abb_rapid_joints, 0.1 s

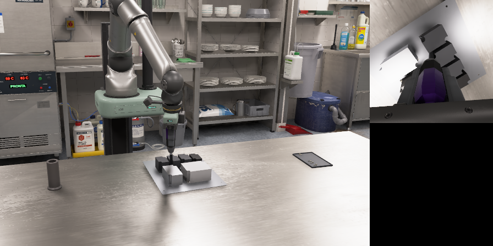R joints 10 46 26 101 -17 48 -42, 522 96 142, -17 6 -98, -89 41 18, 31. Torso joints 584. Base. Camera 1755 -285 595, -90 31 -29, 32 95 2
MoveAbsJ [10.0,45.7,25.5,100.9,-17.5,47.7,-41.9], vmax, fine, tool0;
g_MoveTo 31.3;
Set_torso [583.6];
Set_base [0.0,0.0,0.0];

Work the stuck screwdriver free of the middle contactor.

MoveAbsJ [9.5,47.3,25.0,99.1,-17.3,49.2,-41.6], vmax, fine, tool0;
g_MoveTo 0.0;
